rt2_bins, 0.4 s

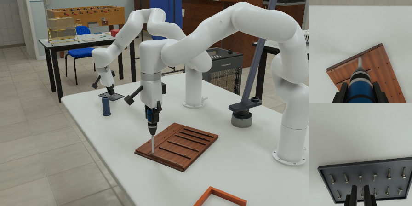R 428 -702 46, -24 -6 -97, 21 -98 0, 10. L 536 56 205, -1 -2 -100, 0 -100 2, 37. Camera 1018 978 688, -44 -81 -39, -88 48 -3

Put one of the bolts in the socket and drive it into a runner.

0 128 128 128 128 128 128 226 128 128 124 128 128 128 176
